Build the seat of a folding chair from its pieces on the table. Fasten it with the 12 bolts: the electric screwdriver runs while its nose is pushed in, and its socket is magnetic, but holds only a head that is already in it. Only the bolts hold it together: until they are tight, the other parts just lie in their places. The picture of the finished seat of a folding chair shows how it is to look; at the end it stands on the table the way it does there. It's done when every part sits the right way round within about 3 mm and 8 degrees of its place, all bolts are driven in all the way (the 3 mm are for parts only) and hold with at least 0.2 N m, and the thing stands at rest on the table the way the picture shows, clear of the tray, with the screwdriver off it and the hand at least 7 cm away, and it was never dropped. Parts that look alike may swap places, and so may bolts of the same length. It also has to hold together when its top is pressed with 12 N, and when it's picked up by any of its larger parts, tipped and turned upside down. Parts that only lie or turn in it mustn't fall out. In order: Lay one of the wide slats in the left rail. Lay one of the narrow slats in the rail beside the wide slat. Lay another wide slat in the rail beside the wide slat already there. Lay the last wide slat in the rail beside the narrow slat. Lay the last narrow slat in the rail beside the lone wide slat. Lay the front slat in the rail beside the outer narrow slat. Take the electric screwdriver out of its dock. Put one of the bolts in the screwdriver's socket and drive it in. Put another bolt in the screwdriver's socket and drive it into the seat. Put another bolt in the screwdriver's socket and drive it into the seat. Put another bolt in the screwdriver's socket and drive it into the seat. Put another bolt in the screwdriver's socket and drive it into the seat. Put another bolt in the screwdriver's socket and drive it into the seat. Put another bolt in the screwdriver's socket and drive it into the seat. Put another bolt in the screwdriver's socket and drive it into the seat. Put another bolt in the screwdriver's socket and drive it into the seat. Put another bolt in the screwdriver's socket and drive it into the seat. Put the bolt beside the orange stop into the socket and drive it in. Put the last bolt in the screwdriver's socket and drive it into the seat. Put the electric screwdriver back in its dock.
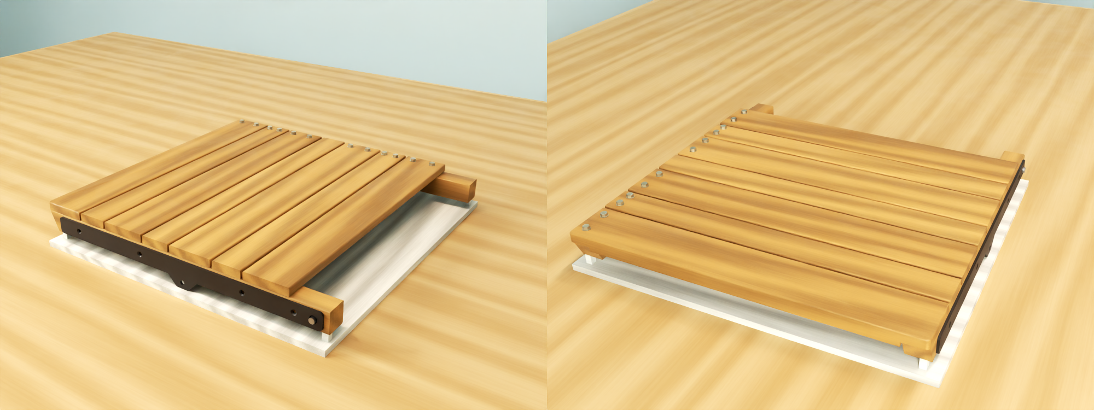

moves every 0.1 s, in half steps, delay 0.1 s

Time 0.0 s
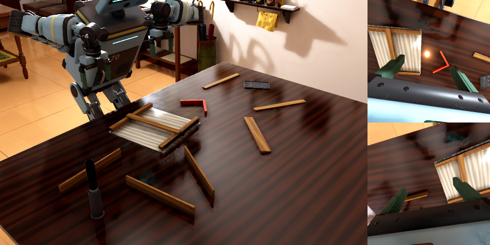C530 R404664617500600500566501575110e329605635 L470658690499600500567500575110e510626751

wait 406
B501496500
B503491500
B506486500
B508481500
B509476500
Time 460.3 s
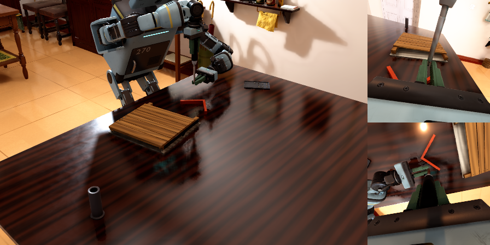C530 R509661704500600499434500425029e436623688 L509702704434514426425501566009e558701821

R497498495 L530500524515496509500
R493496493 L540506529529494515500
R485492488 L545510528540492522500
R472494480 L547510524550488525500
R462496470 L550510522556484528500
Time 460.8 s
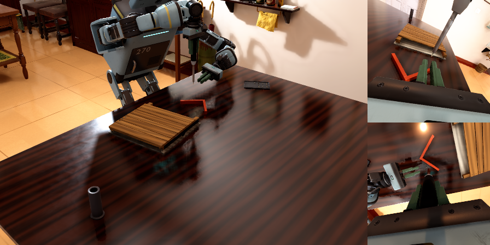C530 R506660702500600499434499425029e432623686 L519703711436524427423474559009e564692828

R451498458 L553510523560480530500
R442500447 L554514524560476530500
R433500441 L551512524556474528500
R427500440 L550508522554474527500
R429500442 L552508521554470524500e516452506
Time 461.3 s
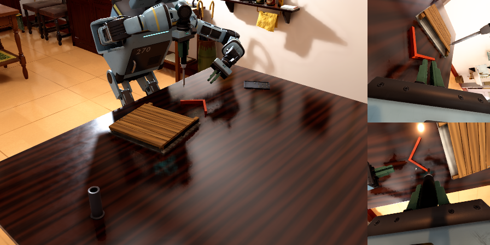C530 R493660690501600499434500425029e419625679 L532705716441543432427435522009e569681831

R430500443 L555508522556468523500
R431500445 L553506523554464524500
R430502448e429508486 L554504524554460524500
R429504446 L554506524553458523500
R427504443 L557508525552456521500
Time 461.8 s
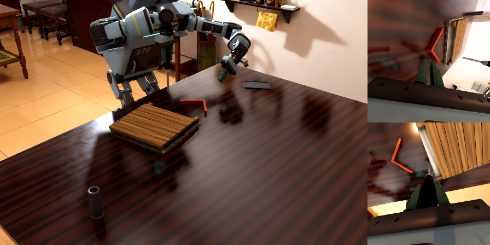C530 R472661674501600499434500425029e396629673 L547707723450564442451424458009e572668832

R424506442 L557510525551454519500
R421504441 L554508524549452516500
R425504444 L551510524545452514500
R432504447 L551512527542452513500
R435506447e448510508 L554512527541450512500
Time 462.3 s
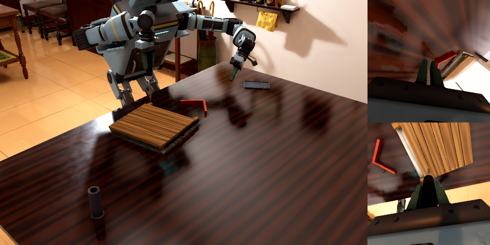C530 R453663659501600499434500425029e382633672 L561709729460579453487445418009e573663832

R432510447 L558512527541446512500e502478492
R426512448 L555510526542444509500
R420512447 L554506524539442505500
R422516446 L552512526537442505500
R431512449 L551508524532444501500
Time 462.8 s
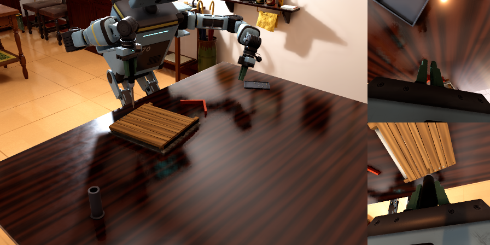C530 R434666645500600499434499425029e367636674 L576712737472591469538480409009e573658829

R443514456 L552510526531442499500
R451518465 L555510526531438499500
R466520477 L557512525529436498500
R481522486 L556514523527436494500
R494518494 L554514524525436491500
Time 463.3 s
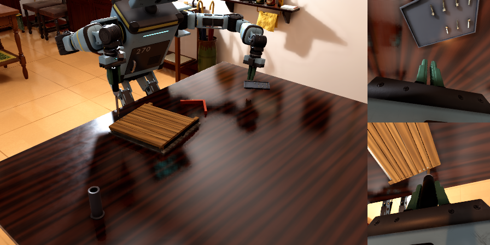C530 R418672633500600499434500425029e359641676 L592715744487598486585504447009e573655824

R500512500 L552514526522438490500e500488481
R501504502 L544520524518446491500
L536526519513458491500
L522530512510474493500
L510532505505486497500
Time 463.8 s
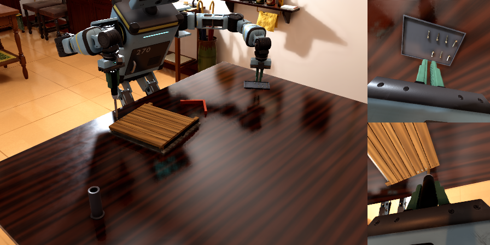C530 R418674633500600499434499425029e359642676 L604721750498600499600501494009e573655820

L504524502
L501516502
hold
hold
L500500500
